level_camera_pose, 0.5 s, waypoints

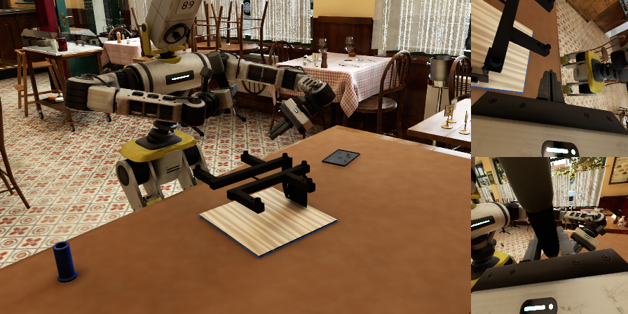R -33 306 1326, 43 -6 90, 89 -16 -43, 30. L 99 485 1416, -80 58 -12, -45 -47 76, 2. Base. Camera 690, -2 37 93, 100 4 0
R492577582543494590589484457030 L525621604420558488455453576002 B500500500

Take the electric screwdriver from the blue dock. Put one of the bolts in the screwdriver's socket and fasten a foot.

R502583591524489596594478474000 L514616598413548488474478594000
